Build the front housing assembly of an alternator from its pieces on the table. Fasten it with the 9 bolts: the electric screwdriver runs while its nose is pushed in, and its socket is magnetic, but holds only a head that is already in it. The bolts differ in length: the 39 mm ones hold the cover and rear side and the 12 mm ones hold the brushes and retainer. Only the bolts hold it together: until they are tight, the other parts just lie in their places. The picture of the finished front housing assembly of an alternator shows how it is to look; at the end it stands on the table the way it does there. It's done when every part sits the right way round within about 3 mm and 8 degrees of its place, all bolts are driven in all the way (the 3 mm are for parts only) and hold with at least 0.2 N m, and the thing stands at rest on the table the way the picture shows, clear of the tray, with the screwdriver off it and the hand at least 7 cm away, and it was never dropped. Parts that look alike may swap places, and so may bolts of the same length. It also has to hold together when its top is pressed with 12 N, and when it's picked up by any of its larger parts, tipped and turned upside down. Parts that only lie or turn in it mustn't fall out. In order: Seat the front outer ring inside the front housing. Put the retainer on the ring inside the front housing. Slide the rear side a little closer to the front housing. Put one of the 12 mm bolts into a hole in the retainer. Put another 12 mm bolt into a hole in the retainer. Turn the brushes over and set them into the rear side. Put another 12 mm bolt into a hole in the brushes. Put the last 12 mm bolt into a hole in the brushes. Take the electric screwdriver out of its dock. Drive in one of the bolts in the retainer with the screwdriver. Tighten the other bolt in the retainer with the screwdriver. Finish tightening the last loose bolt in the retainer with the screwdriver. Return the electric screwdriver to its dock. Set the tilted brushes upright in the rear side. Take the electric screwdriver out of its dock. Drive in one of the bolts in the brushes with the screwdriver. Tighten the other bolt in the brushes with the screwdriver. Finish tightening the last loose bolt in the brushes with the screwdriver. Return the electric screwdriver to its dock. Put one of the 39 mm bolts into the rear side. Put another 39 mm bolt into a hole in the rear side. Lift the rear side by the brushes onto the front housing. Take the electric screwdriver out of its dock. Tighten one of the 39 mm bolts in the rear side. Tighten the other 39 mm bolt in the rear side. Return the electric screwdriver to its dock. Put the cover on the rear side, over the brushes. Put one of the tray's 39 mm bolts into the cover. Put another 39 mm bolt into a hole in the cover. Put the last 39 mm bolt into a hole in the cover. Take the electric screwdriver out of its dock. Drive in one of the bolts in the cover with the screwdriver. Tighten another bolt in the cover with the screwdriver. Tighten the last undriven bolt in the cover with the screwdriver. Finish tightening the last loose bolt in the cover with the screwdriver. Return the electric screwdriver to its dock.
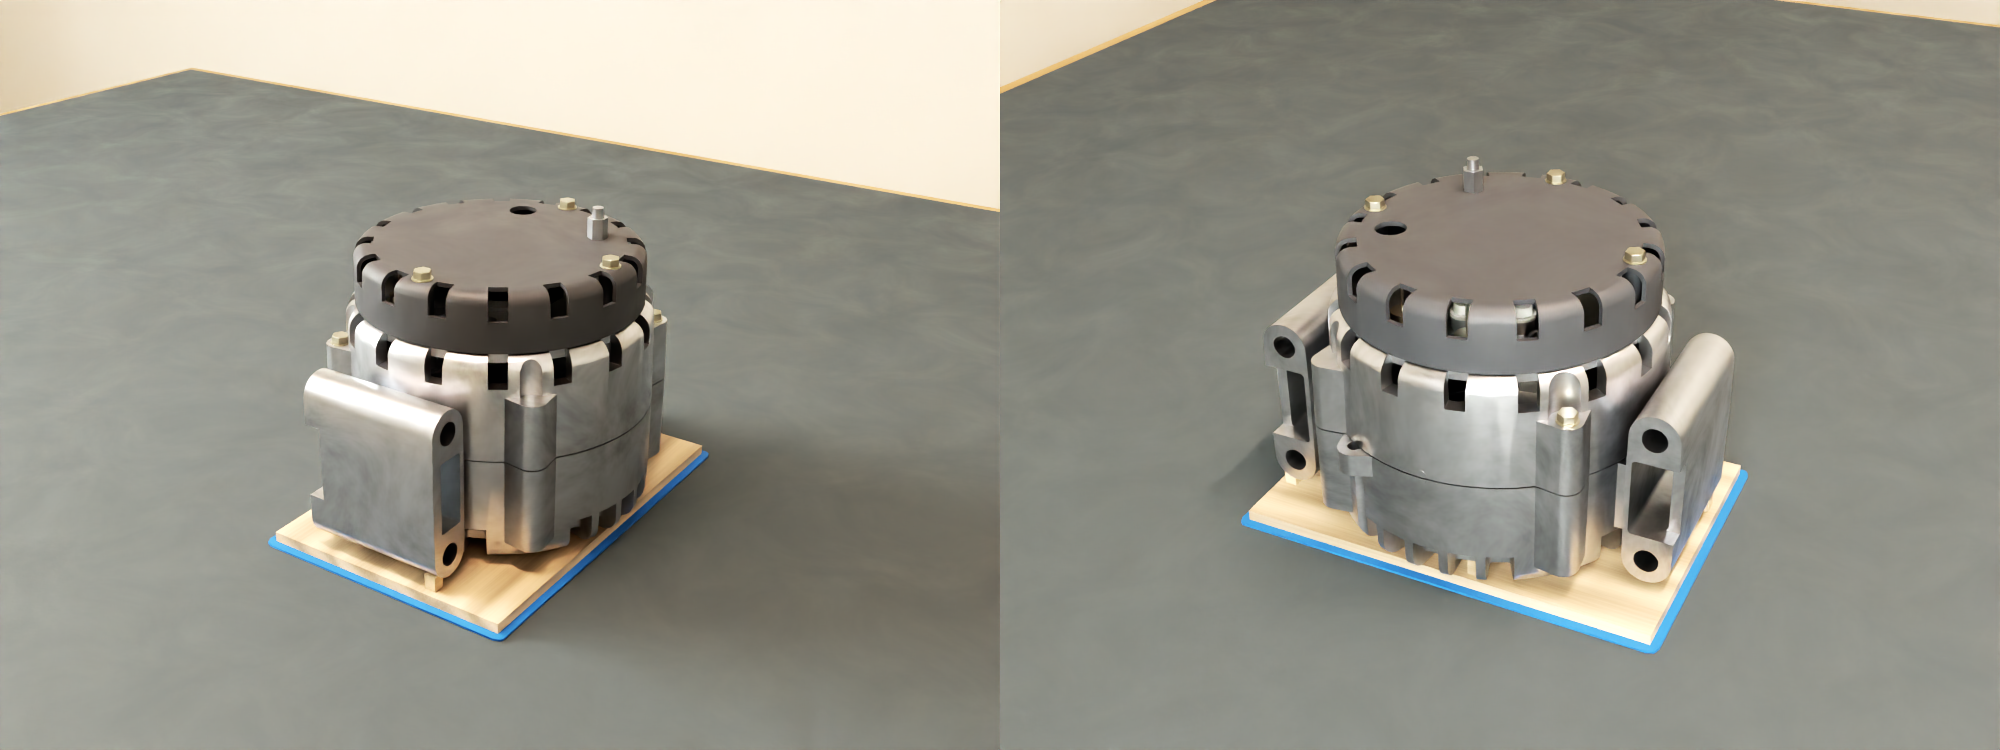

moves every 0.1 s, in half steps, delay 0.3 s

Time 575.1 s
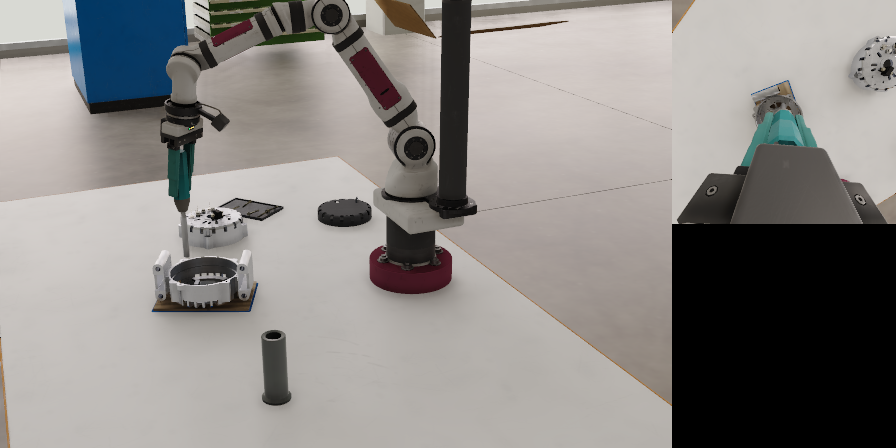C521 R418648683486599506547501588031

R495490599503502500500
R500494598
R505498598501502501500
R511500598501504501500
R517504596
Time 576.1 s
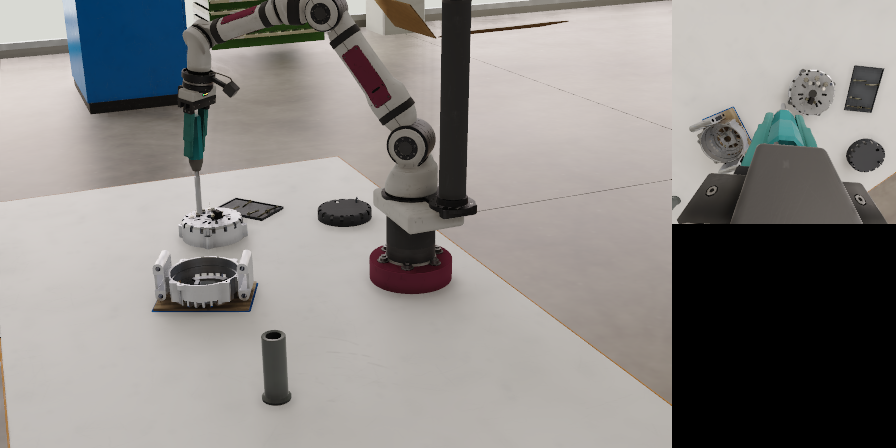C521 R421646733486599506550502586031

R515508540
R510504520
R504500507
hold
hold
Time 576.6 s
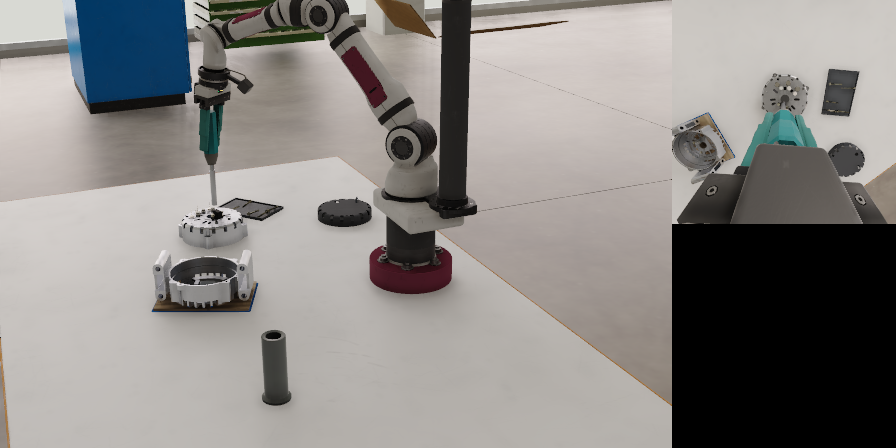C521 R426649750486599507551501586031

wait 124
R497500497
R489498488500496500500
R483498481500494500500
R481498479500494500500
R487498482500494500500
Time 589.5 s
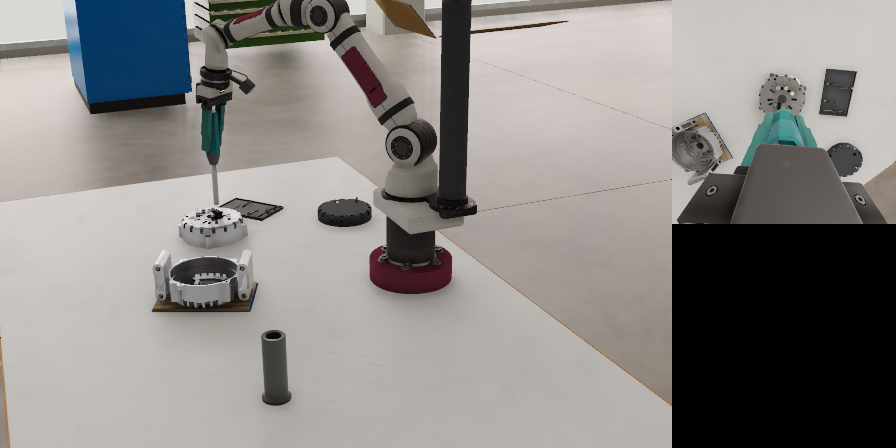C521 R425649749486599507551501586031

R493498490
R497498497
hold
hold
hold
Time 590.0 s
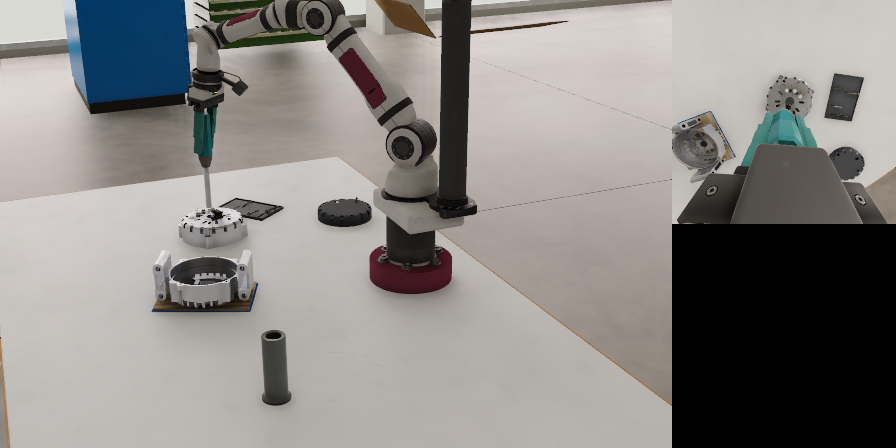C521 R422649745486599507547500588031

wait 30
R501500499
R509502498
R511506498
R507508499
R503508497
R501504499
hold
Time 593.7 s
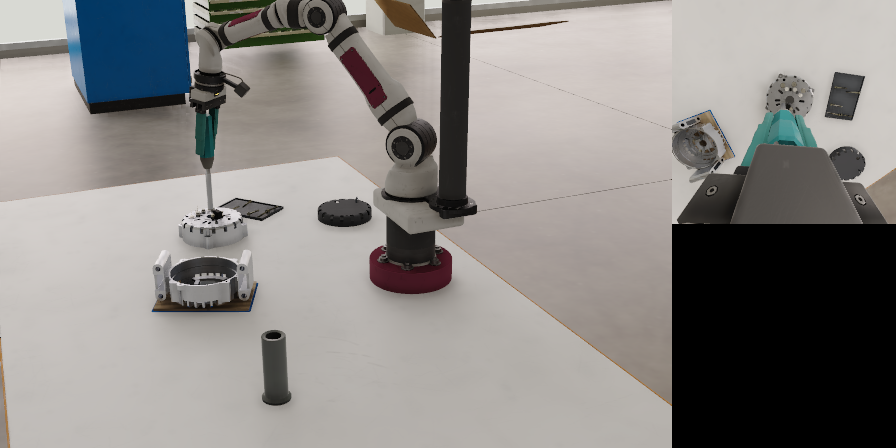C521 R423650745486599507547500588031

hold
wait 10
R500502500
R499506501
R500508500
R500506500
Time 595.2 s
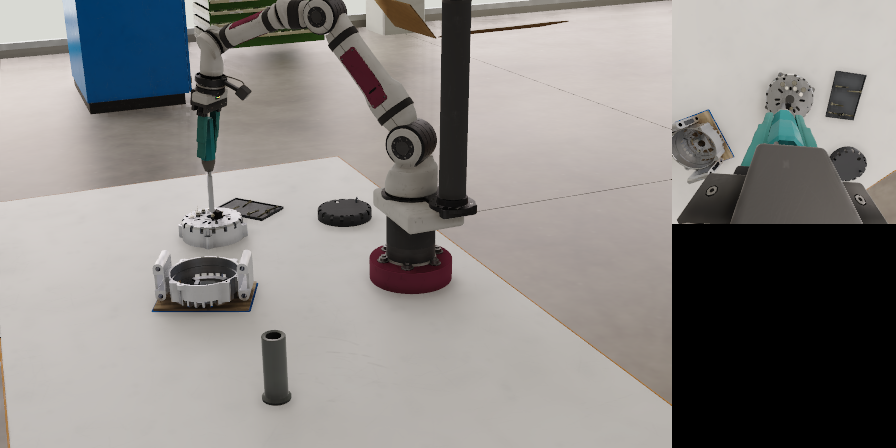C521 R424651745486599507547500588031

R501506499
R501506499
R501508499
R500508500
hold
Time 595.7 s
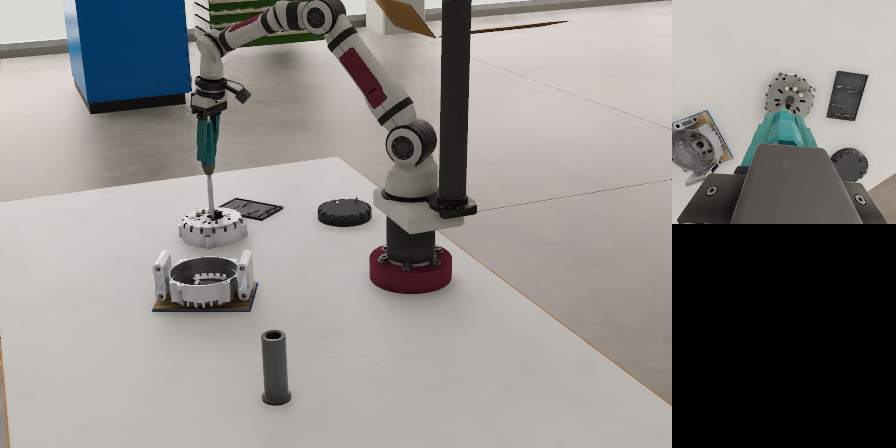C521 R424653745486599507547500588031

hold
hold
R501504501
hold
R500506500501500501500
R500506500
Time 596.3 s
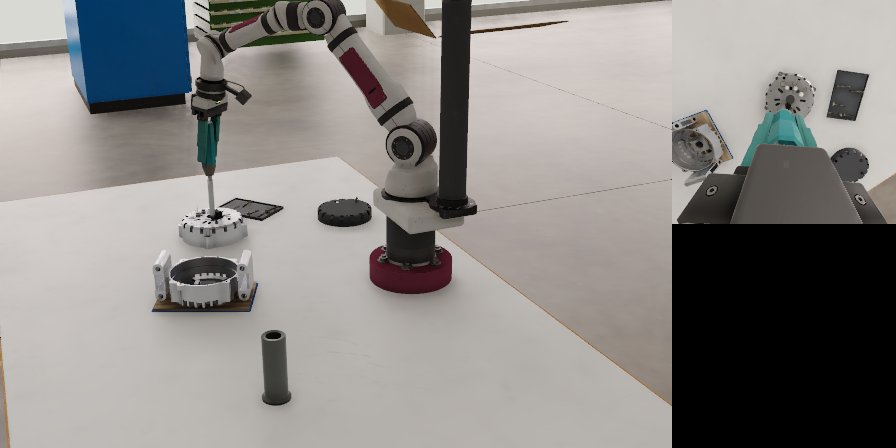C521 R424654745486599507547500588031

hold
hold
hold
hold
hold
hold
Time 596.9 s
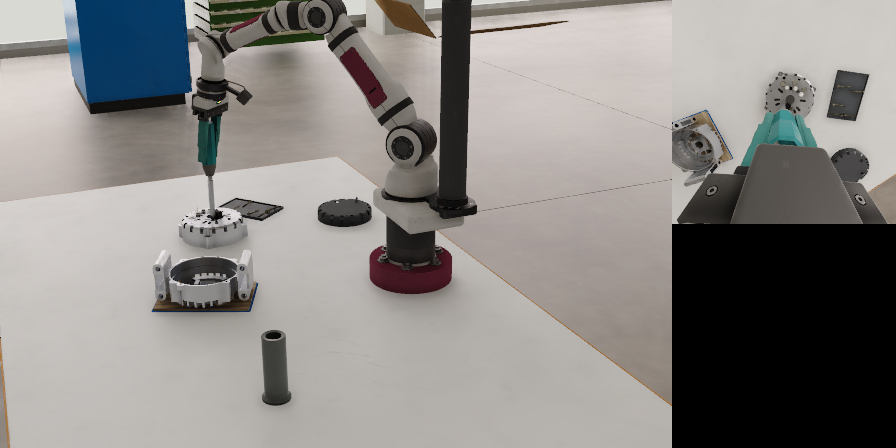C521 R424654745486599507547501588031

hold
hold
hold
hold
hold
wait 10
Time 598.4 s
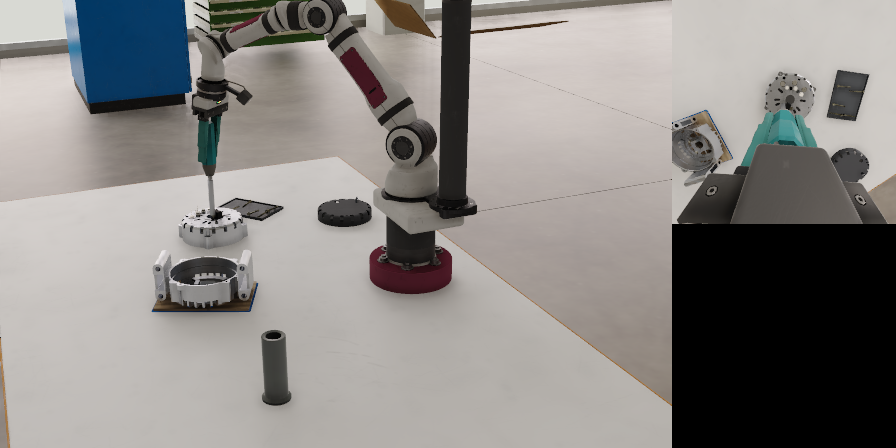C521 R424654745486599507547501588031

hold
hold
hold
hold
hold
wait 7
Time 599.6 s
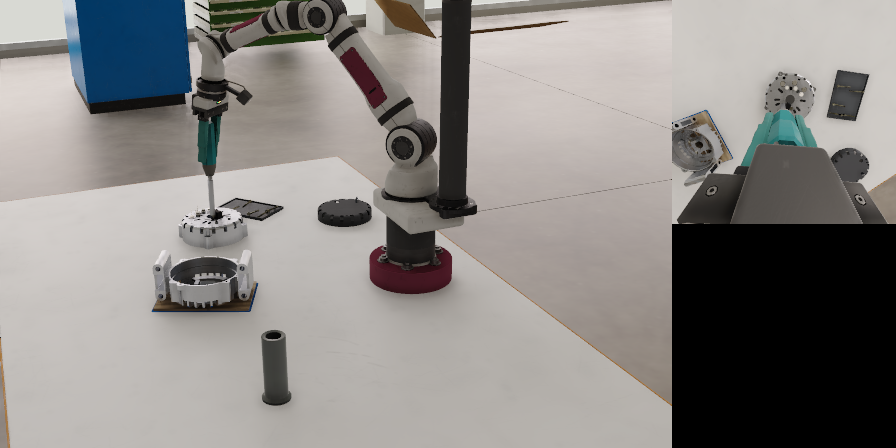C521 R424654745486599507547501588031

hold
hold
hold
hold
hold
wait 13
